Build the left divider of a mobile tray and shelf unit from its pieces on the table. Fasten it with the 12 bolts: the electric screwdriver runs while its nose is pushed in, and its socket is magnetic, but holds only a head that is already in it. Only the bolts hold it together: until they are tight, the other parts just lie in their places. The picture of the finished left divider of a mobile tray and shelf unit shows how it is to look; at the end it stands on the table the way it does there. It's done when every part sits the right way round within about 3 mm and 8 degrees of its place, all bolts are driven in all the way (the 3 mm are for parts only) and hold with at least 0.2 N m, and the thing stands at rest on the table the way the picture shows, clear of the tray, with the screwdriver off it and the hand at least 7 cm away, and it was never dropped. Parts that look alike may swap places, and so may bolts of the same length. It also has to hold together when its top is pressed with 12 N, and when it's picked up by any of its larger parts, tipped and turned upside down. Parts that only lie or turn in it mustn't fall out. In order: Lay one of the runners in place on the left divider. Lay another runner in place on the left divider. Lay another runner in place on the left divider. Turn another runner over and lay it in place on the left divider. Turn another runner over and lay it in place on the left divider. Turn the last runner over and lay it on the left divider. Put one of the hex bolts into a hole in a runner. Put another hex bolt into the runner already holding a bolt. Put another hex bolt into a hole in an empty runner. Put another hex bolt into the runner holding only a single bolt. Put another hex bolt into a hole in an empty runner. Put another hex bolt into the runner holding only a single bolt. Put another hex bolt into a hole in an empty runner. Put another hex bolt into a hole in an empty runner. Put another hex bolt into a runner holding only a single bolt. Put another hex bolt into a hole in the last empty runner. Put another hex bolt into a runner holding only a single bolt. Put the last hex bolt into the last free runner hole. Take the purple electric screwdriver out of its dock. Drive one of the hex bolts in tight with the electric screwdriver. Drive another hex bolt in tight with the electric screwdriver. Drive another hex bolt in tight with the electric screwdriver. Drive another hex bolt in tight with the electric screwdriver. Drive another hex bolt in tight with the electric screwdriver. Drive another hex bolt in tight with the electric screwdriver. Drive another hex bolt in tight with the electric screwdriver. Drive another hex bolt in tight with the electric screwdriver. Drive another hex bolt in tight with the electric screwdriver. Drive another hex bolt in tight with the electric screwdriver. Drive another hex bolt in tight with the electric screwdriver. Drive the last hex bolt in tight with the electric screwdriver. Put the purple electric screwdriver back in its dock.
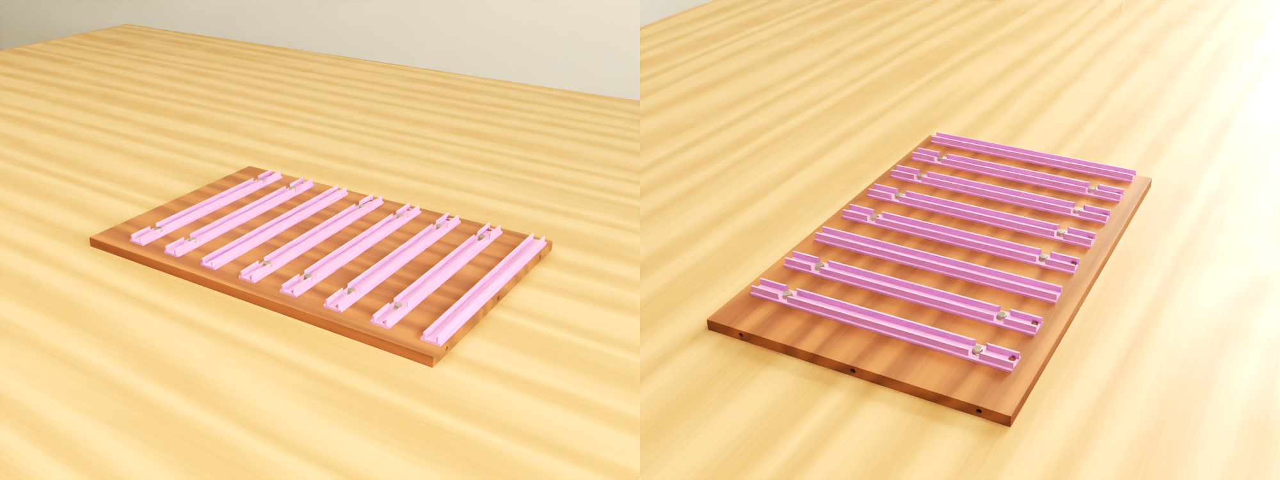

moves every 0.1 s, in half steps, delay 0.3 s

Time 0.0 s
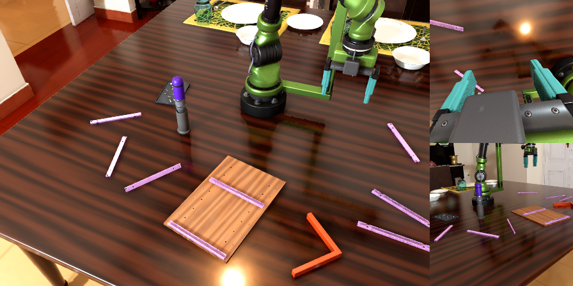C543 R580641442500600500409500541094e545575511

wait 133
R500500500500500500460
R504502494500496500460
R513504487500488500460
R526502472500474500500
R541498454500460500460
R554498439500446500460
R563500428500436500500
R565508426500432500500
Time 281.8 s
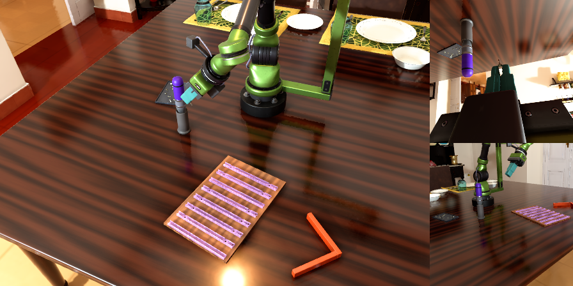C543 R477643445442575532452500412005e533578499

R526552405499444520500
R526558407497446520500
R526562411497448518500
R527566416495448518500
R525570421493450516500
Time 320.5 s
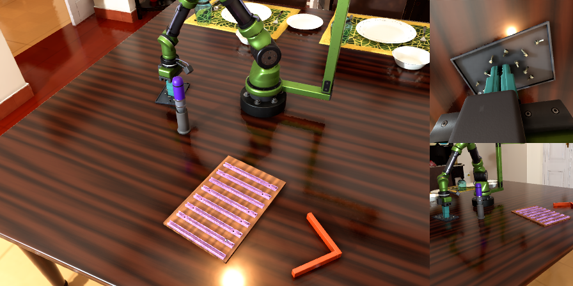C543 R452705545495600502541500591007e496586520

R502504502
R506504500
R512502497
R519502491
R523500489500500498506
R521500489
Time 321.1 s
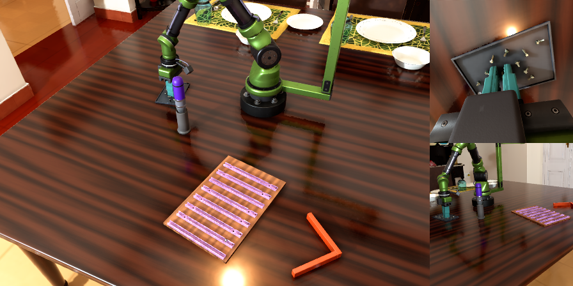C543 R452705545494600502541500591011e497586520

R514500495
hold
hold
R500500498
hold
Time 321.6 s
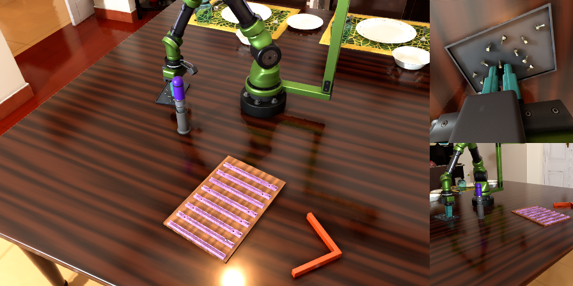C543 R456705543495600502541500591012e499584519

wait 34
R500500500500502500503
R500500500500502500503
R500500500500502500503
R500502500500502500496
R500504500
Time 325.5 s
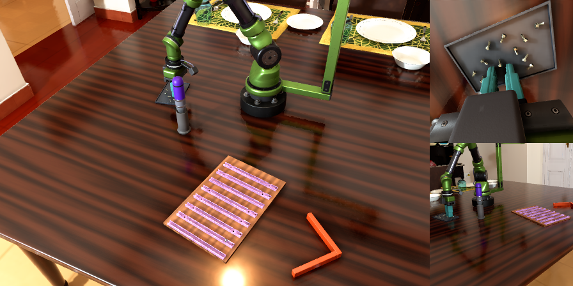C543 R457705543495600502542500591017e499584519

hold
R500504500500500500506
hold
hold
hold
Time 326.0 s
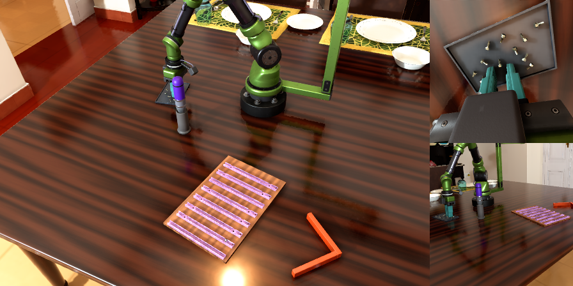C543 R457705543496600502543500590017e499584519

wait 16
R500500502
R502498500502500502493
hold
R500500500500500500500
hold
hold
hold
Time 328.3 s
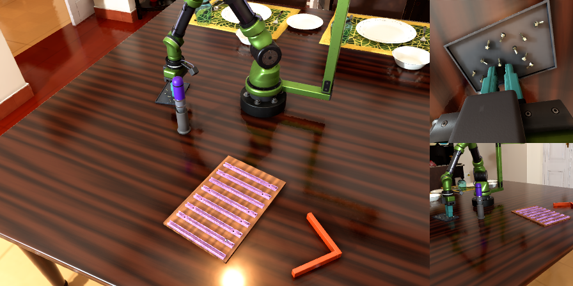C543 R457705542495600503543500590009e500584519

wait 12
R498498498
hold
R500500500
hold
hold
hold
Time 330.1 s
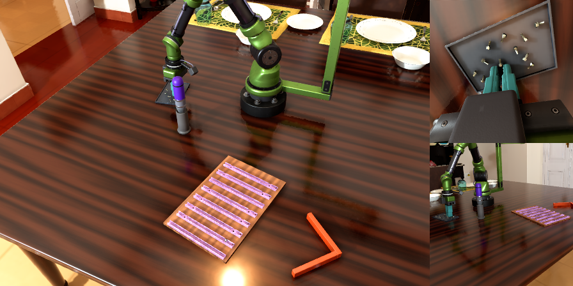C543 R457704542495600503543500590009e500584519

hold
hold
hold
hold
hold
R500500500500500500497
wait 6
R500500500500500500509
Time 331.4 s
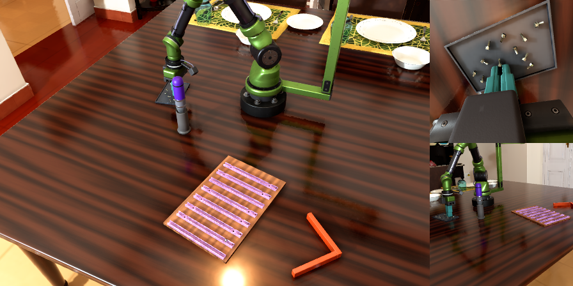C543 R457704542495600503543500590006e500584519

hold
hold
hold
R500500500500500500509
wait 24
R500498500500500500504
R500494500
R502486498
R502468492500500498500
R503448486498500496500
R501428478496502496500
R500412470496502494500
R502404464497500492500
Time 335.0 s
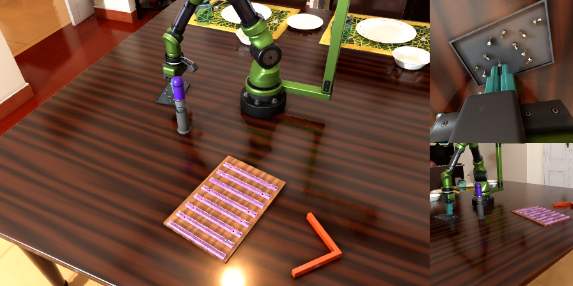C543 R457699541496600502543500590006e503583518

R508402460497500490500
R507398458495502490500
R503394456495502490500
R503396452495502488500
R505404448495502486500
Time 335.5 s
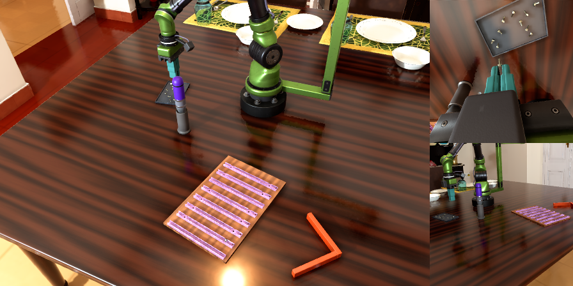C543 R458675533502600499544500590006e520576520

R508414438493502486500
R508424428491502483500
R511440419489502479500
R512456409487504477500
R510472400487504477500
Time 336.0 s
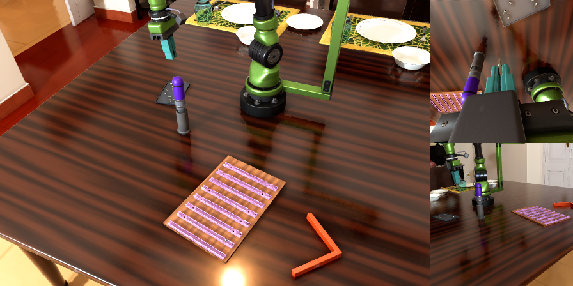C543 R460650519513599494546500589006e528574523

R511484394485504477500
R511494390486504475500
R511500390486504475500
R511500390485504477500
R511496392485504477500
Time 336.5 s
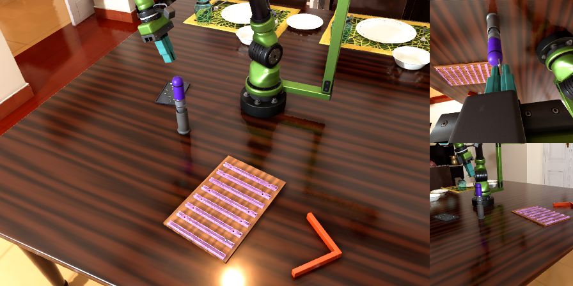C543 R463641494532593483549499587006e522576516

R511496394485504477500
R509500394485504477500
R509506394483504477500
R509514394483504479500
R510526396485504479500
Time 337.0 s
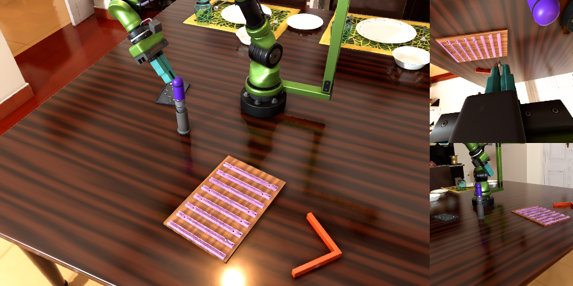C543 R466640465551581471551499586006e511581505

R510536402487504479500
R512548409487506481500
R511556415487506483500
R509562418487504483500
R507570420487504483500
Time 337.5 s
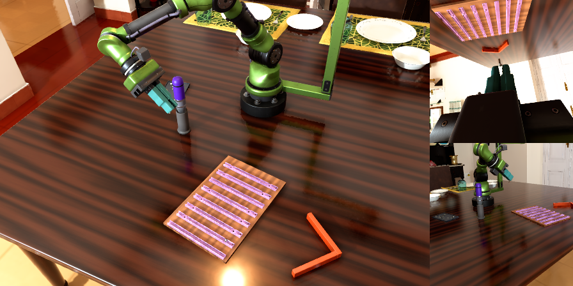C543 R469646438565565460554499584006e502591493

R509576426487504485500
R510580435489504487500e479564453
R508584436491504487500
R508586436491504487500
R506586438491504487500
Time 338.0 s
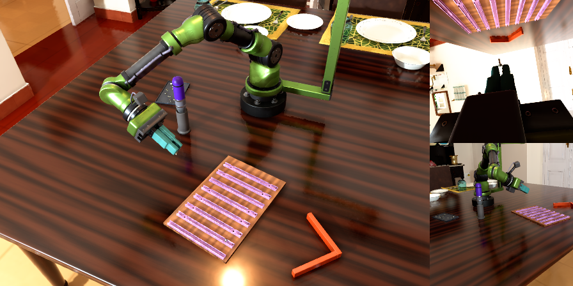C543 R472664417573549452556499583006e494605481

R502586442491504489500
R499578450491504491500
R499568460492504494500
R500550474496504496500
R499532488
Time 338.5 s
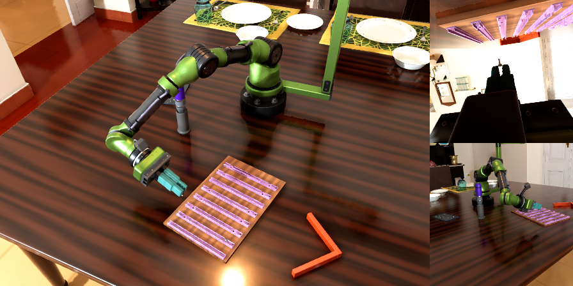C543 R474686401577535447557499582006e487627471

R498516496
hold
R500502500500500500500
hold
hold
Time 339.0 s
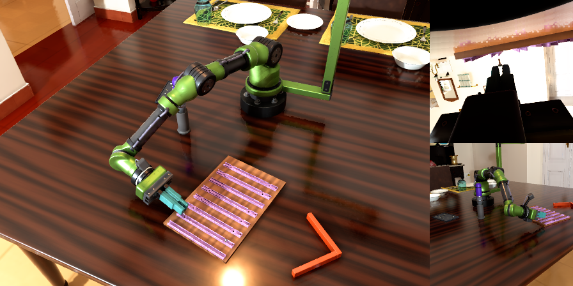C543 R474695396577532444559499581006e485640469

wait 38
R500504498
R500508494
R502510496
R502506498
R500506500
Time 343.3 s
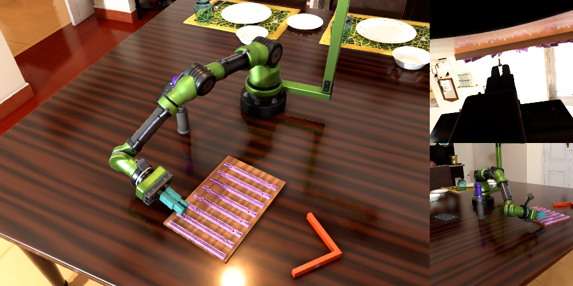C543 R474695396577532444559499581006e485641469

R498506498
R498506500
R500506500
hold
hold
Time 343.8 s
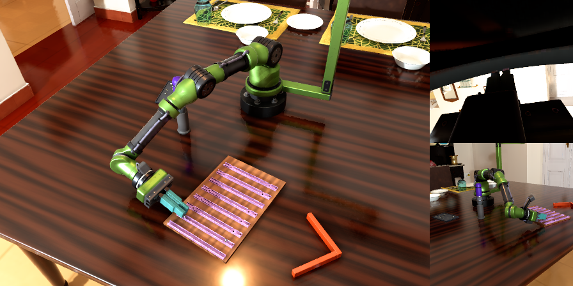C543 R474697395577532444559499581006e485643469

hold
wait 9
R500504498
R500506498
R502506498
R502506498
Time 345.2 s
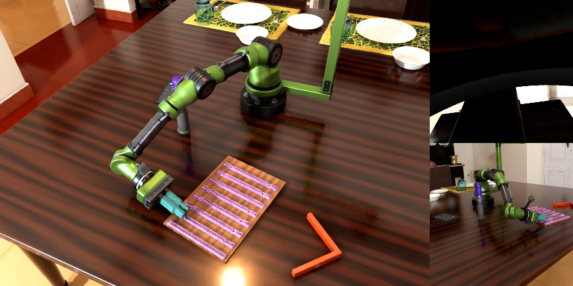C543 R474698395577532444559499581006e485644469

hold
hold
hold
hold
hold
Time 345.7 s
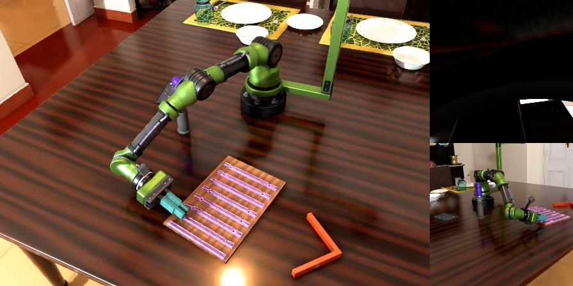C543 R474698395577531444559499581006e485644469

hold
hold
hold
hold
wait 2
R502506500
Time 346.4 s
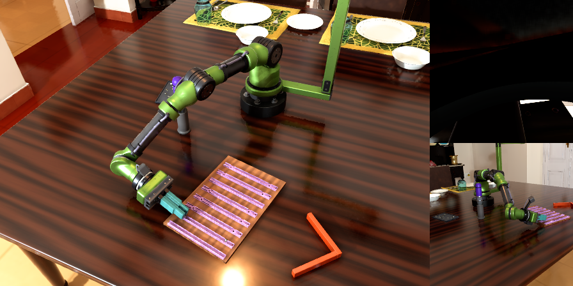C543 R474698395577531444559499581006e485644469

R504506502
hold
hold
hold
hold
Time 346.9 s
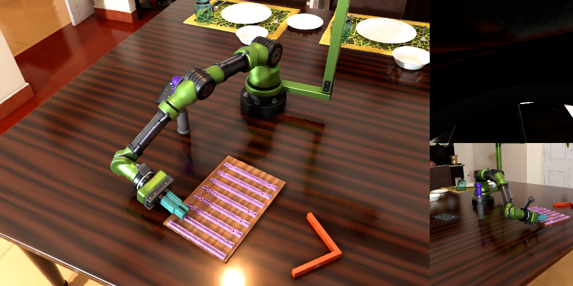C543 R474699395577531444559500581005e485644469

R500504500
hold
hold
hold
hold
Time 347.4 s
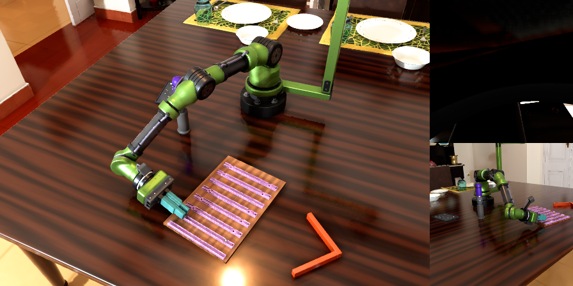C543 R474699395577531444559499581005e485644469

hold
hold
hold
hold
hold
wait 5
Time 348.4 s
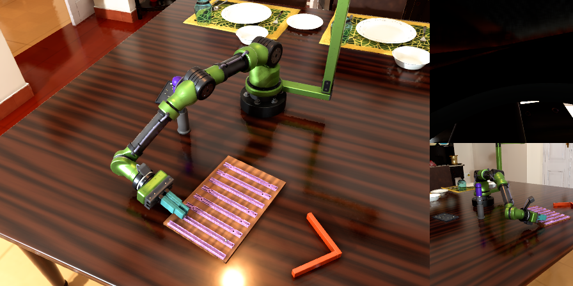C543 R474699395577531444559499581005e485644469

hold
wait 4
R502502500
hold
hold
hold
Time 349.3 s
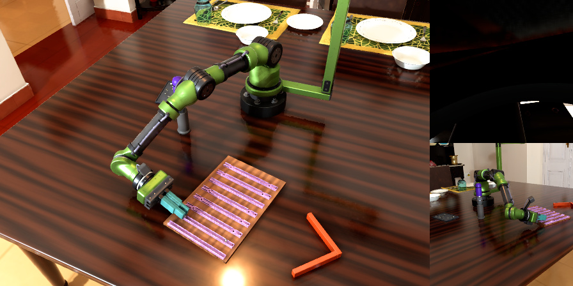C543 R474699395577531444559499581005e485644469

hold
hold
hold
R500502500500500500514
R500502500500500500509
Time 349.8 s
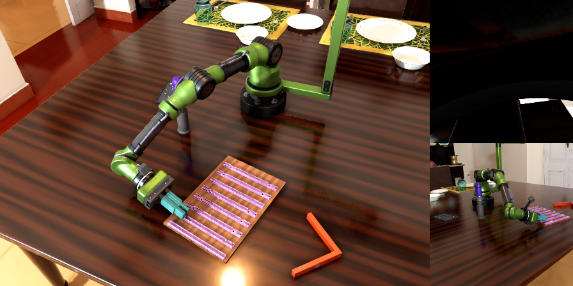C543 R474699395577532444559499581005e485644469

hold
hold
hold
hold
R500498500500500500504
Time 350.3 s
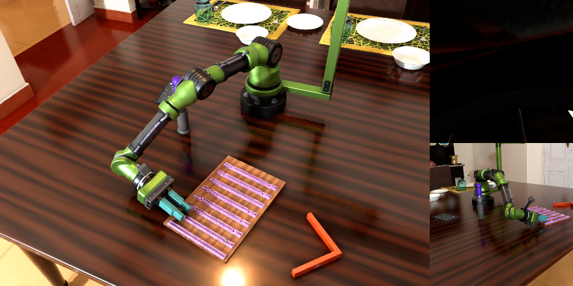C543 R474699395577532444559499581019e485644469

R500496500
R500492500500500500514
R500488500
R500486500
R500490498
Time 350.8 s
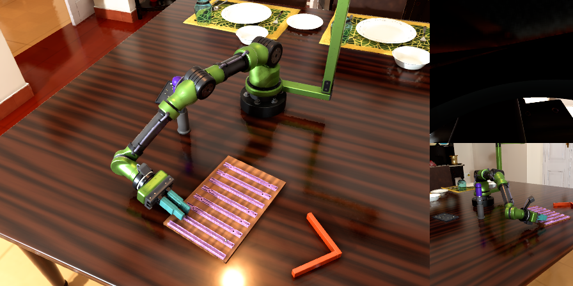C543 R474698395577532444559499581014e485644469

hold
R500500500
hold
hold
hold
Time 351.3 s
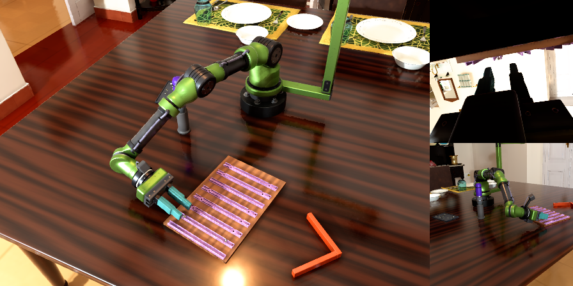C543 R474696395577532444559499581028e485642469

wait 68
R500498500500500500503
R498490504500502502500
R497480512502506502500
R495460524504512504500
R494440534506516506495
R493418544507520508500e541382519
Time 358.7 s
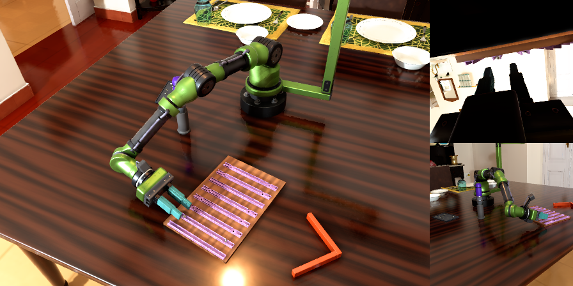C543 R474696395577532444559499581028e485640469

R495408550509522511500
R495408554511524511505
R495412556513526509500
R492416558513528509500
R488418557513530509500
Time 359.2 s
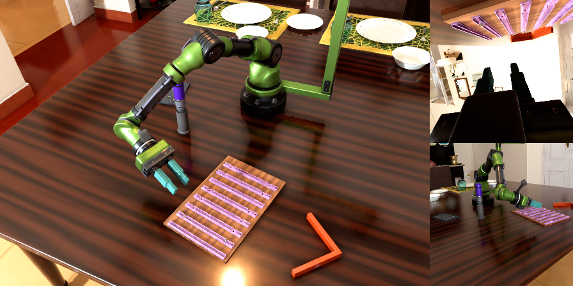C543 R472678405564540434571500570031e494614473

R484422563515532509500
R482426571518534507500
R481436579520536507500
R479446585522538507500
R479458587524542505500
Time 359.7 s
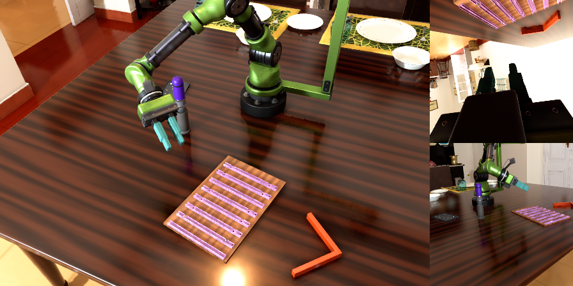C543 R470656420541553426588500548026e511589487

R480470589526544504500
R478484595528546502500
R476492603528548500500
R475498605528550498500
R475500605528550496500
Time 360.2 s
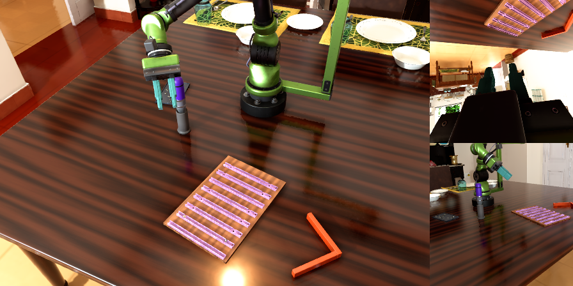C543 R464643443510570429599499513026e527576509

R475504607528550494500
R475506607527550490500
R477506607525550488500
R477504609525550486500
R477504609525550484500
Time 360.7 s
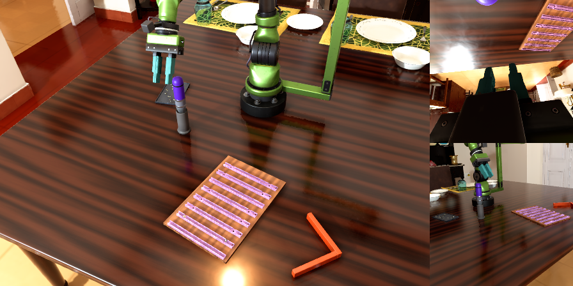C543 R458642471484585450595500468026e535574532

R479504607523550481500
R479508605519550479500
R480514603517548477500
R480530595515544479500
R483546585511538481500
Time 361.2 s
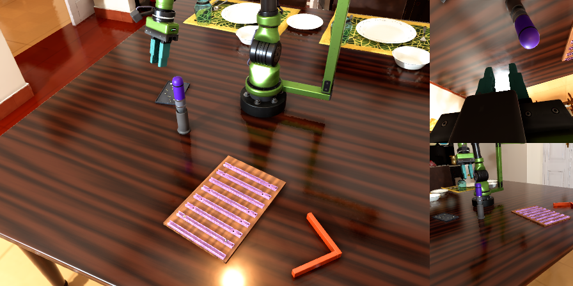C543 R452643499479596479571500429026e537574533

R486564571509532483500
R488578559507528486500
R493590550505522490500
R495596542504518492500
R496598534502516492500
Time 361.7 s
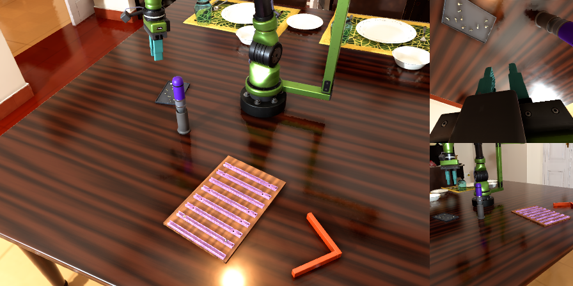C543 R447653523493600496539499408026e525575518

R496598528502514492500
R498598526502512494500
R498596526502512496500
R499586522500510496500
R499572518500508496500
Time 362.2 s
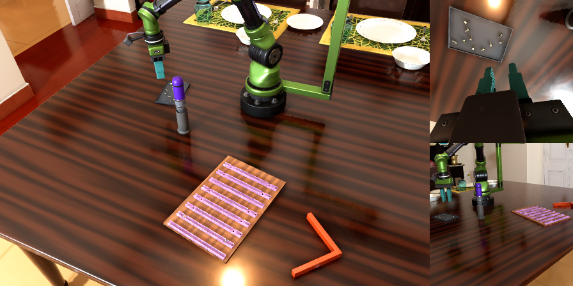C543 R445678534502600500523499403026e506583507

R499550512
R500530506
R500514502
hold
hold
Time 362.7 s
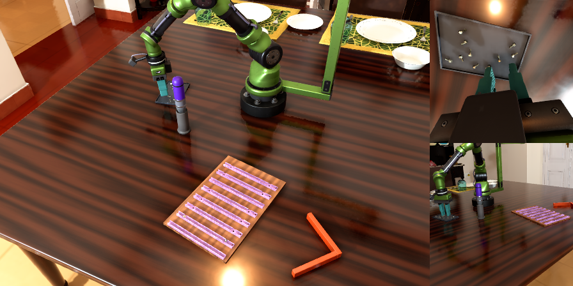C543 R445699539506600500515499401026e491593505

hold
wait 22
R500502500500502500485
R498506498500506500500
R496510498500508498500
R496510498
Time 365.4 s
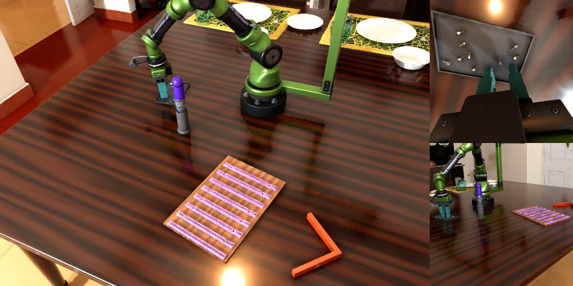C543 R445701539506600500515499401026e490593505

R498508500
R498504502
R500504502
R500506502
R500510502
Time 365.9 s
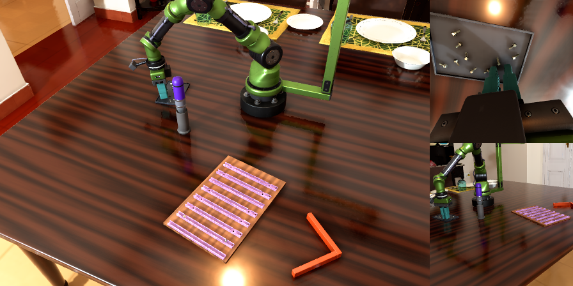C543 R444703539507600500511499401011e489595504

R498510502
R498508500
hold
hold
hold
hold
